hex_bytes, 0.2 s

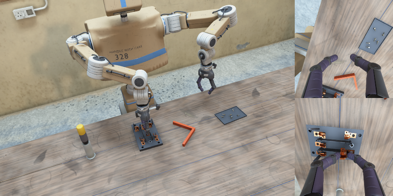R -121 942 961, -3 100 2, 31 3 -95, 15, tips 0 -16 146, 0 16 146. L 225 894 1179, 0 100 0, 73 0 -69, 32, tips 0 24 146, 0 -24 147. Base. Camera 1025, -7 61 79, 99 12 0

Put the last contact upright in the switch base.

8248278737FE7F5852FFC800800800800800800800800800800800800BF8800800800800800800800800800
